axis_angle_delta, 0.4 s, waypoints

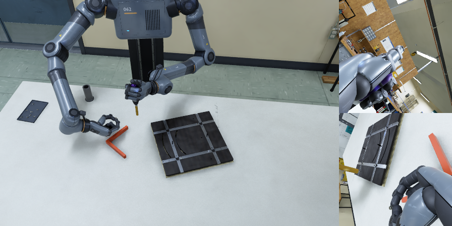R 485 -148 79, -76 64 -12, 59 58 -56, 0, tips 17 39 108, 24 50 109, 6 44 68, -13 42 60. L 501 -98 301, -4 -96 26, -98 -2 -21, 0, tips 70 -94 79, 25 -47 84, 6 -36 73, -13 -38 73. Base. Camera 1411 43 1087, -69 5 -73, 7 100 0

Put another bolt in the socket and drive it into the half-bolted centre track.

right position: 1.1 6.9 0.8; rotation: 0.43 0.42 -0.80 16.3; thumb: 0.1 0.3 -0.1; index: 0.0 -0.4 -0.2; middle: 0.0 0.0 0.0; ring: 0.0 0.0 0.0
left position: -1.9 -1.8 -0.9; rotation: 0.35 -0.49 -0.80 1.1; thumb: -0.2 -0.2 0.0; index: 0.0 0.1 -0.3; middle: 0.0 -0.1 -0.4; ring: 0.0 -0.1 -0.3
base: 0.0 0.0 0.0
